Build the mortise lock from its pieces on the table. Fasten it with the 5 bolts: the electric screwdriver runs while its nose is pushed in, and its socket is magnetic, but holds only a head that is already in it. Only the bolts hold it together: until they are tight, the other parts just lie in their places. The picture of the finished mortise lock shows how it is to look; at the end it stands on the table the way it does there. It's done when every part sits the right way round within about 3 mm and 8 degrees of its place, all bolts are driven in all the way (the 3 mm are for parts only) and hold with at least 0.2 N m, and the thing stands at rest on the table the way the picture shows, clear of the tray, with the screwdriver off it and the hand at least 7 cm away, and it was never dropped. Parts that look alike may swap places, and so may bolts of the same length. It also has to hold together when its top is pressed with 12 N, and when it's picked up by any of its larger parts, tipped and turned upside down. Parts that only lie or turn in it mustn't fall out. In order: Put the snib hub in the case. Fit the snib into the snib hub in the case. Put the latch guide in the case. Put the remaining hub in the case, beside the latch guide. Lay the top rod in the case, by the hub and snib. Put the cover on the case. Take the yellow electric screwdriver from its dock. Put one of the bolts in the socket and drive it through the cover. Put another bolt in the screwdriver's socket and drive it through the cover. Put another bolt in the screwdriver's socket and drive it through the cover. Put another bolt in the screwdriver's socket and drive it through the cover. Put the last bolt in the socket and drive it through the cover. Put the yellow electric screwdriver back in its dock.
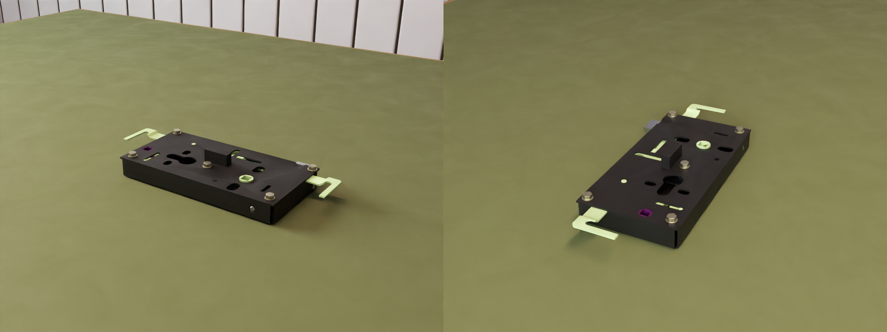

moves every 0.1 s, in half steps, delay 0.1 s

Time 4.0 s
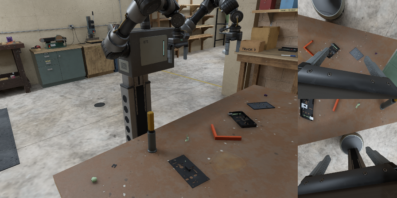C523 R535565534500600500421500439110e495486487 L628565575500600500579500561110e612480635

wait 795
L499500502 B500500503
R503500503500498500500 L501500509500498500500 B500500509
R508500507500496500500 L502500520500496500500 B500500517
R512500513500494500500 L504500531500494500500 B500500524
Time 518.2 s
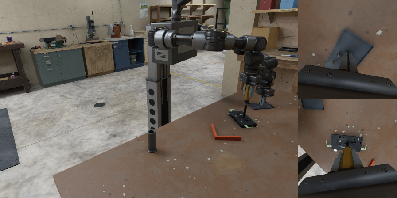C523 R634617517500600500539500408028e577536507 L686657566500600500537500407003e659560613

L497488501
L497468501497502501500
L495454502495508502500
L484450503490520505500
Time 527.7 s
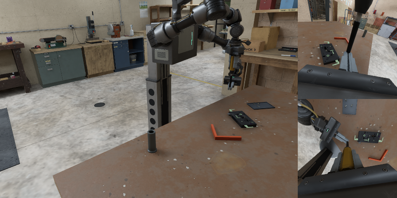C523 R625584560500600500536500407028e579497523 L624621560453523415413500548002e674576673

hold
hold
hold
hold
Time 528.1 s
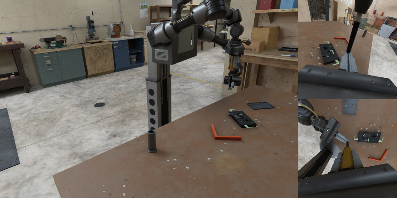C523 R625584560500600501536500407028e579497523 L624621560453523415413500548002e674576673

hold
hold
hold
hold
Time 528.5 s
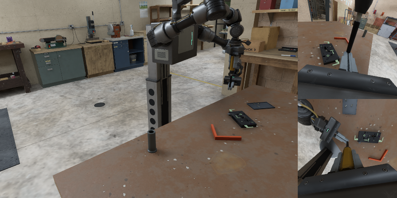C523 R625584560500600501536500407028e579497523 L624621560453523415412500548002e674576673

hold
hold
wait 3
L498500499500500500514
hold
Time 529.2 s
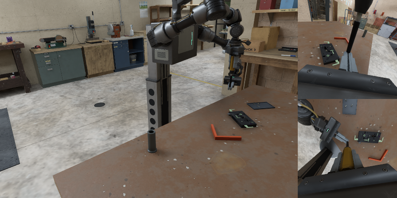C523 R625584560500600500536500407028e579497523 L624621560453523415412500548003e674576673

hold
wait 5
L501500503
L504500508
L508500513
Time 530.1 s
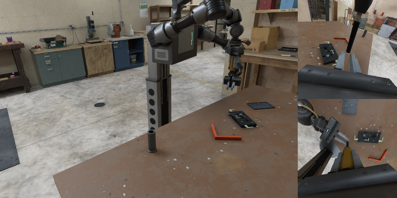C523 R625584560500600500536500407028e579497523 L624621560453523415413500548016e674576673

L510500519
L518496534
L528488552
R499500497 L528486552502500501500
